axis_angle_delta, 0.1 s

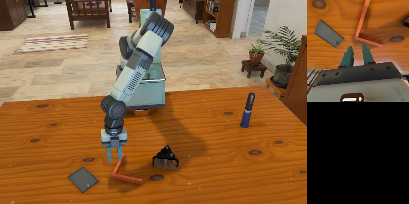R 503 -136 112, 14 -8 -99, -12 99 -10, 30. Camera 1198 -45 817, -83 8 -55, 10 99 -1

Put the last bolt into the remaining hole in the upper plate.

position: 0.8 -1.8 -0.6; rotation: 0.16 0.02 -0.99 24.3
